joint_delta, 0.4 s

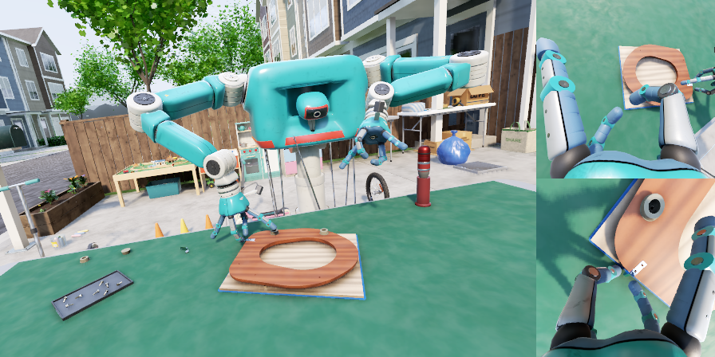R joints 55 70 -88 112 -108 51 -99, 369 -311 35, 3 14 -99, 92 -40 -3, 19, tips 0 -17 123, 96 0 109, 0 15 123, -94 0 111. L joints 74 45 -82 124 -146 59 41, 444 35 212, 54 -45 -71, 16 -77 62, 18, tips 0 16 111, 95 0 110, 0 -15 111, -96 0 109. Torso joints 486. Base. Camera 1107 -313 382, -96 12 -25, 15 98 -12

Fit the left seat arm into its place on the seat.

R519527512533523521500497t500502500i501500500m500500500r498500498 L500500500500500500500501t500500500i501500499m500500500r500500500
